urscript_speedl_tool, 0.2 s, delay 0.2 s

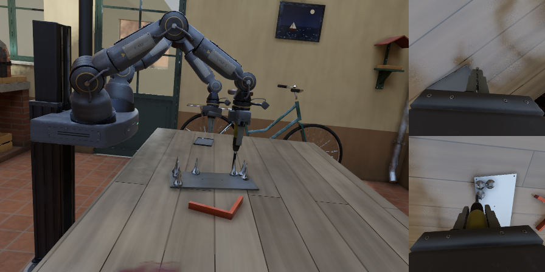R 152 272 1120, 0 100 1, 15 1 -99, 35. L 61 328 1515, -1 97 -25, -65 -19 -73, 2. Base. Camera 415, 2 23 97, 100 -9 0

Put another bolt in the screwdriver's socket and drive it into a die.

speedl(in_tool([-0.001, -0.002, 0.005, 0.00, 0.00, 0.00]), a=5) # right
rq_move(254) # right
speedl(in_tool([0.189, 0.118, 0.045, -0.23, 0.41, 1.08]), a=5) # left
rq_move(254) # left
set_base([0.000, 0.000, 0.00])
